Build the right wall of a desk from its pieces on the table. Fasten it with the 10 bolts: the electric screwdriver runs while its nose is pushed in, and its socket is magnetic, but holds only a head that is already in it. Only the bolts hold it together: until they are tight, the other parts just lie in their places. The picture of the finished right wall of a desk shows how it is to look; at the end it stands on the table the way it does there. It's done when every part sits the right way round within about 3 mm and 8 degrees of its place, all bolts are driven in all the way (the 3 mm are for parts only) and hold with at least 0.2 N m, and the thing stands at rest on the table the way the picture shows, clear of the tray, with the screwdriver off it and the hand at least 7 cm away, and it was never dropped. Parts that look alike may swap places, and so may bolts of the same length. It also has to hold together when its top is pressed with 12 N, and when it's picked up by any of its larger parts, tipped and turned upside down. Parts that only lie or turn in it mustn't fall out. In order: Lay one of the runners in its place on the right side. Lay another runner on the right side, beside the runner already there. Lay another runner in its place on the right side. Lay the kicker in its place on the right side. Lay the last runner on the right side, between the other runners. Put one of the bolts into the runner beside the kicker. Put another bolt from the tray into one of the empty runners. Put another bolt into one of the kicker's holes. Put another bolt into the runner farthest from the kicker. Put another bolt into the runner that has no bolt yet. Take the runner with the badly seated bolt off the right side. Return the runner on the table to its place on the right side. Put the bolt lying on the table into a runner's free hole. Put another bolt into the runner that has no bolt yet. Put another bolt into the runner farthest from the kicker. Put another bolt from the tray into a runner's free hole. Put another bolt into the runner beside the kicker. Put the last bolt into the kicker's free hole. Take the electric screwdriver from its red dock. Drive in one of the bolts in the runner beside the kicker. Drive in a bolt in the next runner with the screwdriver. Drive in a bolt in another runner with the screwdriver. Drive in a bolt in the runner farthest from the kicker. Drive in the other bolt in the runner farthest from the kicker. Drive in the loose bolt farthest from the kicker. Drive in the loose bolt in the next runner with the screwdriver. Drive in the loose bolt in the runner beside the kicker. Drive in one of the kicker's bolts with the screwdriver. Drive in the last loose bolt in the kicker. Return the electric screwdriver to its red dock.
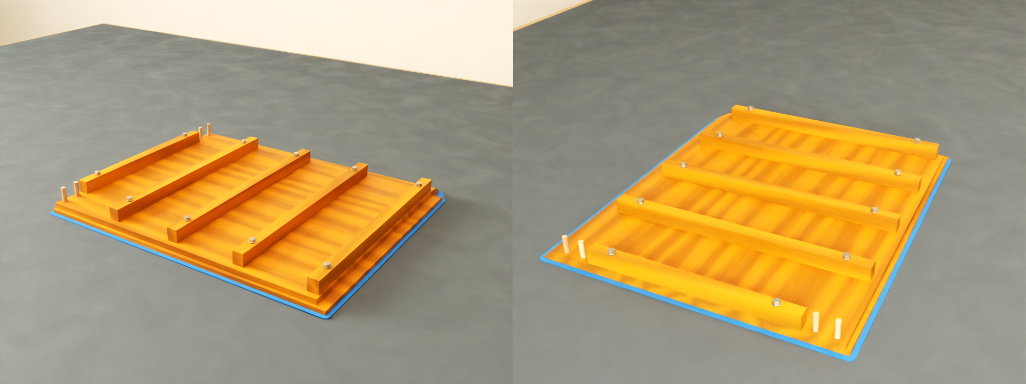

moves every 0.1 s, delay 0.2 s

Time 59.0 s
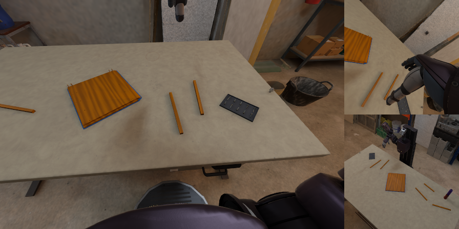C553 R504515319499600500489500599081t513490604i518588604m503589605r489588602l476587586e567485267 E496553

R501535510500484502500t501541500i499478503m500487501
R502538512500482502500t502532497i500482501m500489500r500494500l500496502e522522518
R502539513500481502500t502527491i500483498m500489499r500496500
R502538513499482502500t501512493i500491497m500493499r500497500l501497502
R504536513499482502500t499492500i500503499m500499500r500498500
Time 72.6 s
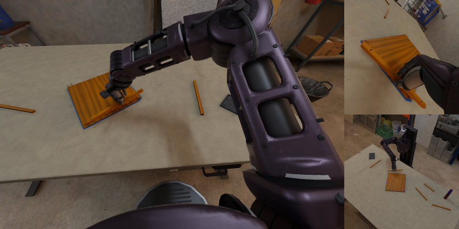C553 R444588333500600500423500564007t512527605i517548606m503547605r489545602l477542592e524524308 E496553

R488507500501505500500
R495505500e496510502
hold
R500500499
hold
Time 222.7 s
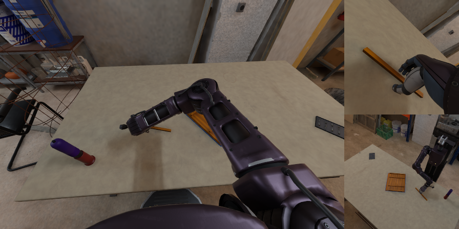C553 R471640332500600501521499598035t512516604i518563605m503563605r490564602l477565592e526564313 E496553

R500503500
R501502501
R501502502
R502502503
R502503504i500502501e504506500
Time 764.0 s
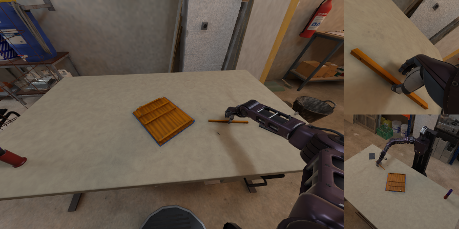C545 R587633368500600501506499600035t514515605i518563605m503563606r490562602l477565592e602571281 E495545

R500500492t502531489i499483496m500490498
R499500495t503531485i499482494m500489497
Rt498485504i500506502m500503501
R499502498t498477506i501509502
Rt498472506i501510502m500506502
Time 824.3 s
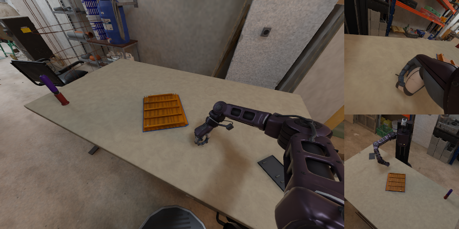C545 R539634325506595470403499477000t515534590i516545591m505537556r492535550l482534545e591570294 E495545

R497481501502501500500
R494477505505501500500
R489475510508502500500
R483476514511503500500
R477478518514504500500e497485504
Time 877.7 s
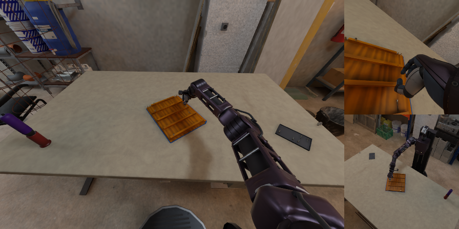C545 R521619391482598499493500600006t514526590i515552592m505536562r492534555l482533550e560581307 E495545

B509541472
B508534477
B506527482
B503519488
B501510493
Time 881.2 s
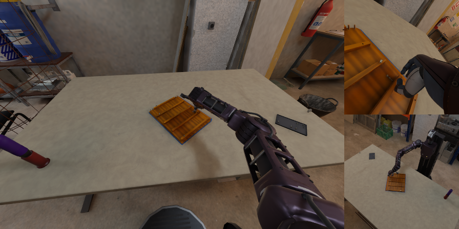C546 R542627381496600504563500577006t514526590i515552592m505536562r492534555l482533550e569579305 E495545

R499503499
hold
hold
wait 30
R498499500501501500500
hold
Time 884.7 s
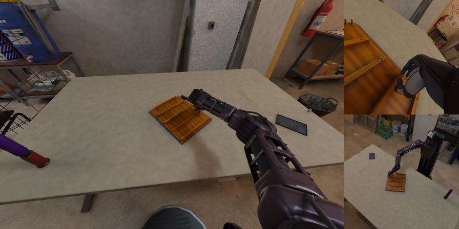C546 R542629381496600503563500577006t514526590i515552592m505536562r492534555l482533550e569579305 E495545

R497500501500501500500e496495503
R496500502
R495500503500502500500e493494505
R495500503
R495499503500502500500e493495504
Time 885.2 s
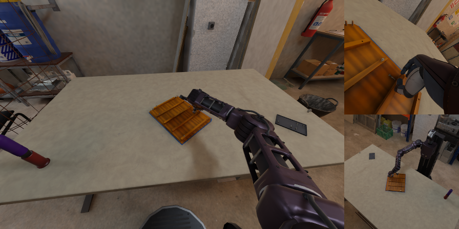C545 R541629382496600504565500576006t514526590i515552592m505536562r492534555l482533550e566577306 E495545

R495499503
R495500502501502500500e493495503
R495500502
R496500501500501499500
R497501501500501500500e495496503
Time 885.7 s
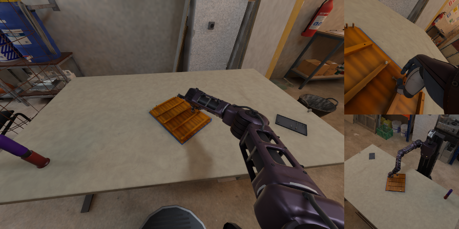C546 R538630384496600504568500574006t514526590i515552592m505536562r492534555l482533550e562575308 E495545

R498502501
R500503500
R500504499
R499504499
R499505499
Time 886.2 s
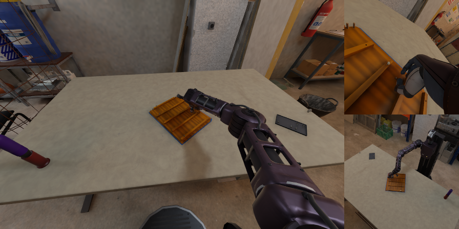C546 R538631385496600504568500573006t514526590i515552592m505536562r492534555l482533550e561574309 E495545

R499505499
R499504499
R499503499
R500503499
R500502498
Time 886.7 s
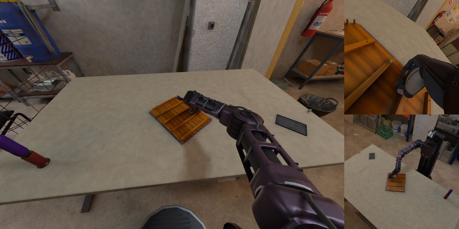C546 R538634385496600504568500573006t514526590i515552592m505536562r492534555l482533550e560576309 E495545

hold
R500499499
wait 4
R499500499
hold
R500501499
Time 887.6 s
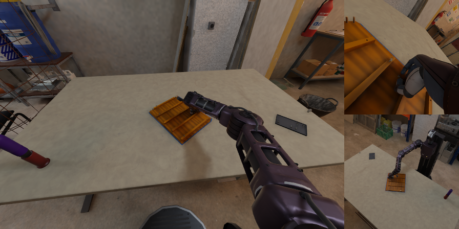C546 R538635384496600504568500573006t514526590i515552592m505536562r492534555l482533550e560576309 E495545

R500501499
hold
R499500499
R499501499
hold
Ri500501500
hold
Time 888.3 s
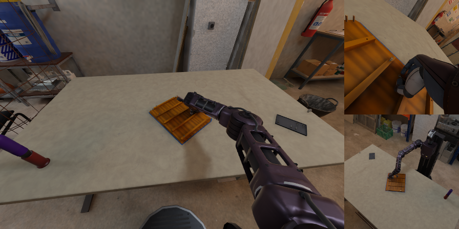C545 R538636385496600504568500573006t514526590i515553591m505536562r492534555l482533550e560577309 E495545

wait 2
Ri499501501
hold
R499499499i499500501
Rt500501500i500499500
R499499499t501503499i501497499m500500498r500500498l500501499
R499499499m500500497l501500498
Rr500500497
Rt500502500i500499500m500500497l500500498
Rt500501500i500499500r500500498l500500498
Rt500501500m500500498r500501498
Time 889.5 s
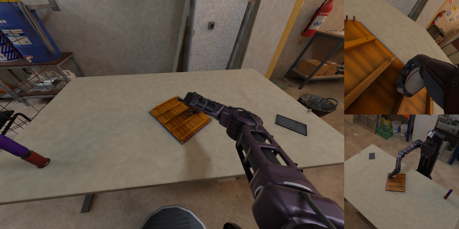C546 R538636384496600504568500573001t515530590i516550591m505536558r492534552l482533547e560577308 E495545

Rt500501500i500498500m500501498l500501499
Rt500502500l500501499
Rr500501499
Ri500499500
hold
Rm500499502r500499502l500499502
R500499500t500498501i500501501m500500505r500499504l500499504
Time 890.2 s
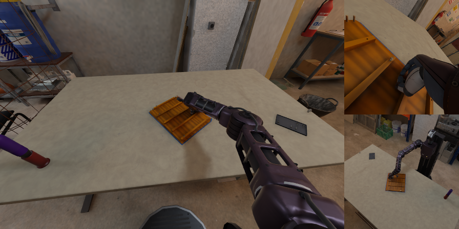C546 R538636384496600504568500573000t515532590i516548591m505537556r492535550l482534546e560577308 E495545

Ri500502501r500499504
Rt499504501i500496501m500500504r500499504l500500503
hold
hold
Rt500500499i500499499
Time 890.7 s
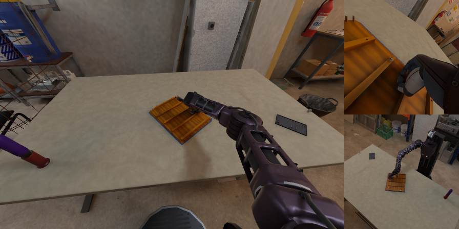C546 R538636385496600504568500573000t514533591i516546592m505537562r492533555l482533550e560577308 E495545

Rt501503498i501497498m500500499r500501498l500500499
Ri501497498m500500497r500500497l500500498
hold
Rm500500497r500500498l500500498
Rm500500497r500500498l500500498
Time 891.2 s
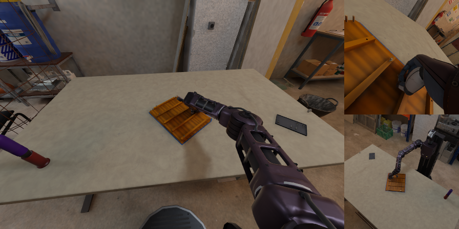C546 R538636385496600504568500573000t515535590i516544591m505537560r492534553l482533549e560577308 E495545

hold
Rr500501498l500501498
hold
hold
hold
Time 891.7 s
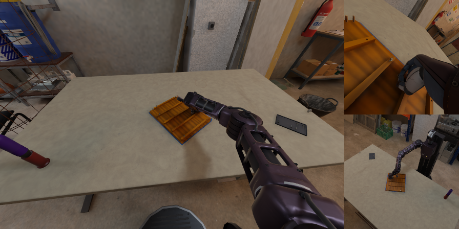C546 R538636385496600504568500573000t515536590i517543591m506537557r492534551l482534546e560577308 E495545

R499497499
R499495499
R500493499i500499500
R500491498
R499490499t500502499
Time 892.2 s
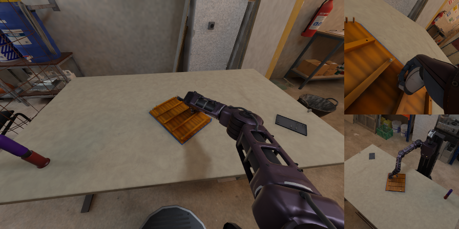C546 R538634384496600504568500573000t515536590i517542590m506537557r492535550l482534546e561576309 E495545

R498490499
R498493499
hold
Ri500498500
hold
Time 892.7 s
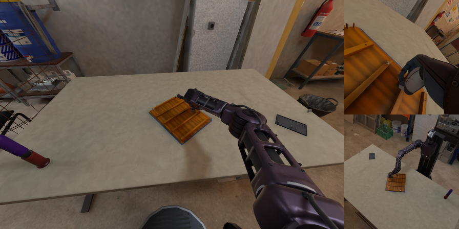C546 R538631384496600504568500573000t514536590i517542591m506537557r492535550l482534546e562574309 E495545

hold
Rt501503499i500498499
hold
hold
hold
hold
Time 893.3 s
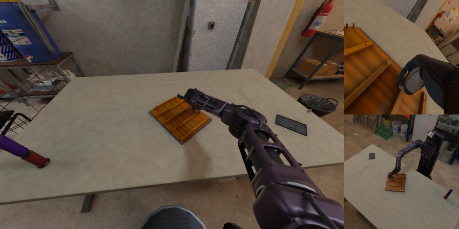C546 R538631384496600504568500573000t514536590i516542591m506537557r492535550l482534546e562574309 E495545

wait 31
R499498499
R499495499
R500490497e506490501
R502487493500499501500e513484500
R504485486500498503500e521482497
R505485479500497504500e529479493
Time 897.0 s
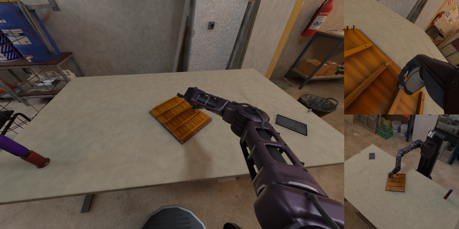C546 R538627383495600504568500573000t514536590i516542591m506537557r492535550l482534546e564570309 E495545

R506487475500496504500e531479491
R507491473500496504500e530482488
R507494476501497503500e525486488
R505498483501497502500
R503500490e510495495
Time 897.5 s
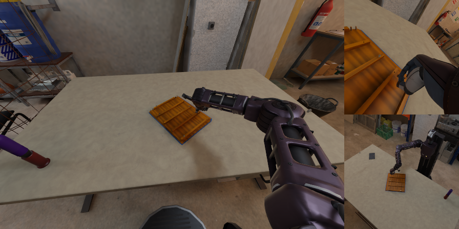C545 R541623371488599506563503577000t514536590i516542591m506537557r492535550l482534546e579562304 E495545

hold
hold
hold
hold
hold
hold
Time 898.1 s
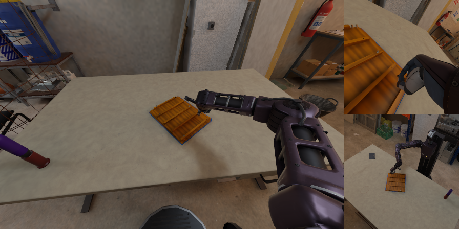C546 R542622369487599505562504579000t514536590i516542591m506537557r492535550l482534546e582560302 E495545

hold
R500498499
R500495499
R499488499e501489500
R499482499e500481500
R499476499e500476499
R499472499e500472499
R499470499e500469499
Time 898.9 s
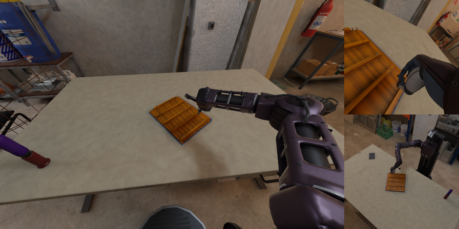C546 R542619369487599506562504579000t514536590i516542591m506537557r492535550l482534546e582555302 E495546

R499466499e500466499
R499465499e500466499
R500465499e501467499
R500466499e501467500
R499471499e500471500
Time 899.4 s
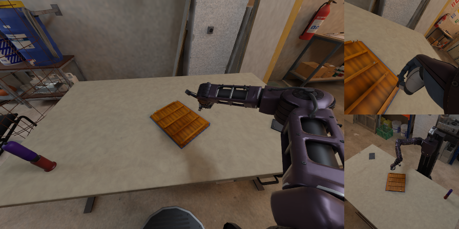C546 R542611369487599506562504579000t514536590i516542591m506537557r492535550l482534546e582547302 E495546

R498476499e500476501
R499481500e501481501
R499487499
R499494499
hold
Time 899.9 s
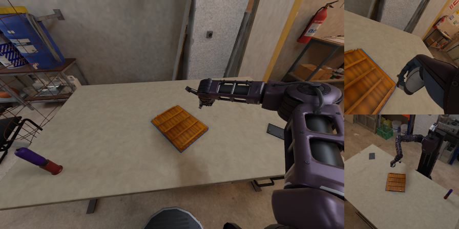C545 R542610369487599505562504579000t514536590i516542591m506537557r492535550l482534546e582548302 E495545

R500498499
hold
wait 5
R499500498
R499502494
R500505489501499501500
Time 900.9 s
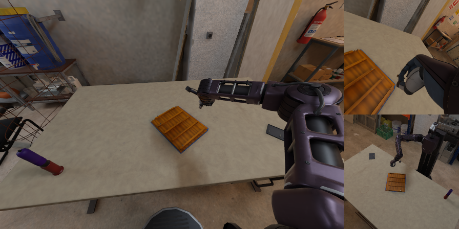C546 R542609369487599505562504579000t514536590i516542591m506537557r492535550l482534546e582547302 E495545

R501511482501497501500
R502517475501496501500
R501521469502496501500
R500523464502495502500
R501524461502495502500e519511485
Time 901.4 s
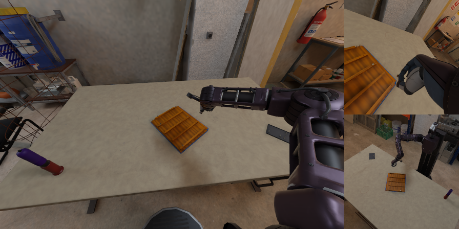C546 R543617358485599507558503582000t514536590i516542591m506537557r492535550l482534546e589551298 E495545

R502526460501495502500
R501527460501495502500
R501528461502495502500
R502527462502496501500t501503498
R503527463501496501500e510515487
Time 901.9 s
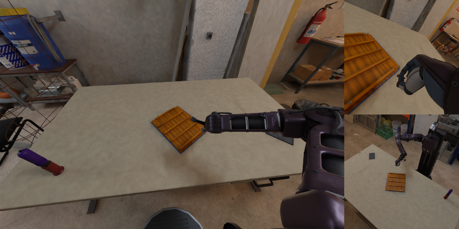C545 R544631338481598509550502587000t514536590i516542591m506537557r492535550l482534546e598560289 E495545

R504528464501496501500
R505528466501496501500
R504529470501497501500
R503529477501497501500e505521487
R501527485501498501500
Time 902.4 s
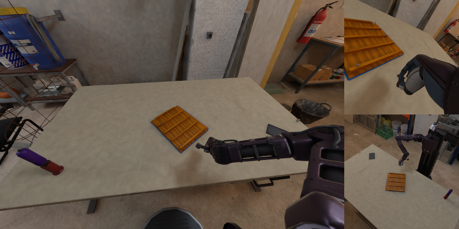C545 R546644321479597510544500590000t514536590i516542591m506537557r492535550l482534546e602569282 E495545

R500525490
R499522495
R499517499
R499511500e499509496
R499507500
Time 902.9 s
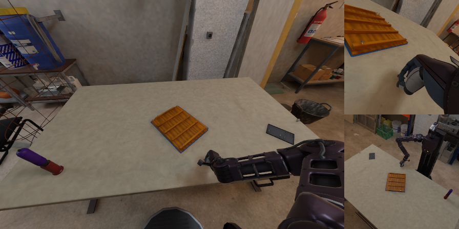C545 R546658315477597510542500591000t514536590i516542591m506537557r492535550l482534546e601577281 E495545

R500503500
hold
hold
hold
hold
hold
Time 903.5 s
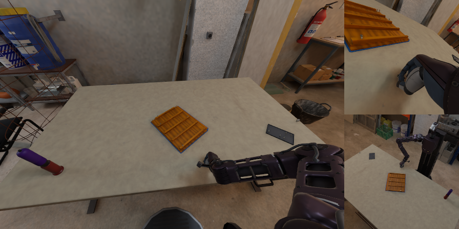C545 R546661315477597510542500591000t514536590i516542591m506537557r492535550l482534546e601579279 E495545

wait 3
R499500499
R500501499
R500502498
R499502498
hold
R499500500
hold
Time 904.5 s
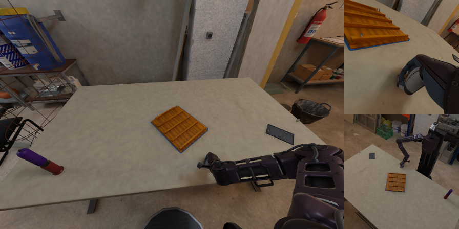C545 R546662314477597510542500591000t514536590i516542591m506537557r492535550l482534546e601580279 E495545

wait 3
Ri500499499
Rt500498499i499503500m500500502r500500502l500499502
Rt500492501i499509501r500499504l500499503
Rt500490501i498511501r500499505l500499504
Rm500500502
Rt500496500
Ri500501500m500500502
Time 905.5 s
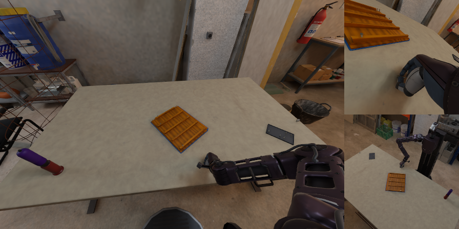C545 R546662314477597510542500591004t514527591i515552592m506537559r492534555l482533549e601580279 E495545

Rm500500503
Rm500500502
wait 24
R499497499
R499493499
R499488499
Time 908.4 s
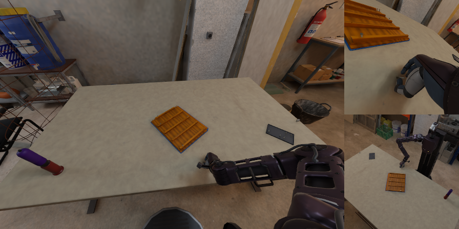C545 R546661314477597510542500591006t514526591i515553592m506536562r492534556l482533550e601580279 E495545

R499483499500499500500
R500479499500498500500
R500478500500496500500
R500481500499492500500
R499487501499488500500
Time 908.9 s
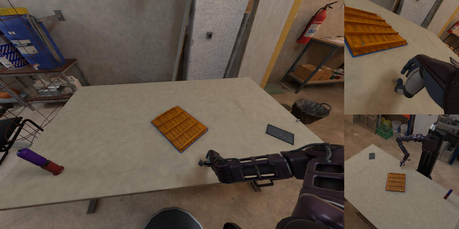C545 R547652314477597510539500592006t514526591i515553592m506536562r492534556l482533550e604575277 E495545

R499492501498485501500
R499496501498484501500
R499498501498483500500
R499499501497482500500e504488497
R499499501497482500500
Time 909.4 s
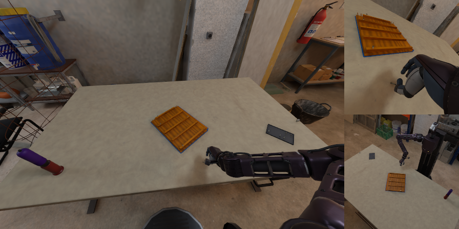C545 R546648314475597499509504600006t514526591i515553592m506536562r492534556l482533550e608568272 E495545

R499499502497482500500
R499499501497482499500e502495496
R498498501498482499500
R498499501498482499500e500496501
R498499502498481499500
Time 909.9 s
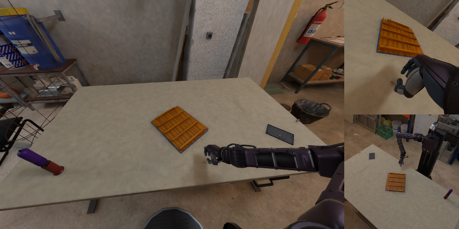C545 R546649314478597487479509597006t514526591i515553592m506536562r492534556l482533550e609565271 E495545

R498498501498482499500e498493507
R498498501498482499500e496492509
R498499501498482499500
R498499501498482499500e491488516
R498500502499481499500e491491515
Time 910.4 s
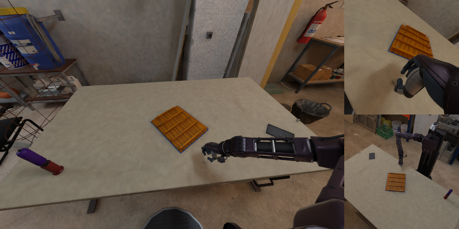C545 R545647315486596477448512584006t514526591i515553592m506536562r492534556l482533550e607560276 E495545

R498500502499482499500e492495512
R497500502500482500500
R496501502500481501500e497510504
R496501502500481501500
R496500501500481502500
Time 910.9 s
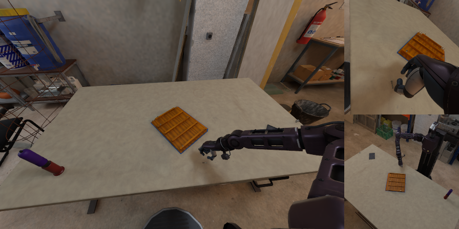C545 R545648316495596473423514562006t514526591i515553592m506536562r492534556l482533550e604559282 E495545

R496500501500481502500
R497501501500482502500
R498500500500482502500
R498499499500482503500
R498500500499482503500
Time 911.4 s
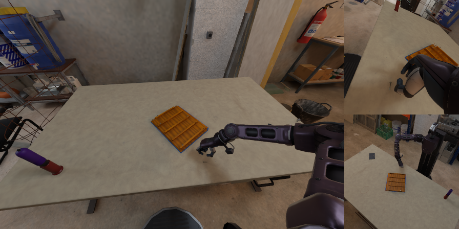C545 R544647317501596472406510532006t514526591i515553592m506536562r492534556l482533550e602564284 E495545

R499500501499482502500
R499500500499482502500
R499500500500482502500e489503510
R499501500499482502500
R499501499499482502500
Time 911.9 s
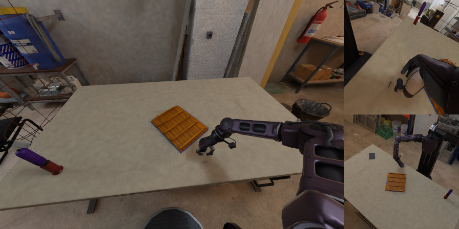C545 R544648317506596472400505495006t514526591i515553592m506536562r492534556l482533550e597568288 E495545

R499501499499482502500
R500500500499482501500
R500501499498483501500e486501513
R499502500498484501500
R499505500499486501500
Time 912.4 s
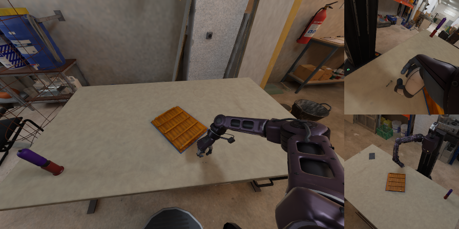C545 R544648317511595472406501466006t514526591i515553592m506536562r492534556l482533550e590570295 E495545

R499510500499489501500
R499514499499493500500
R500516499500496500500
R500515499
R499511499
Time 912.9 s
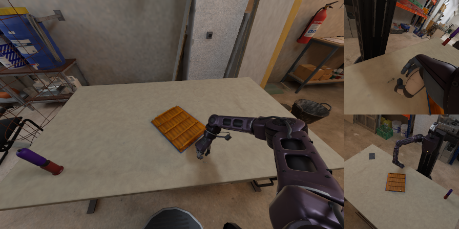C546 R544654317515595473414499449006t514526591i515553592m506536562r492534556l482533550e584574298 E495545

R499506499
hold
hold
hold
hold
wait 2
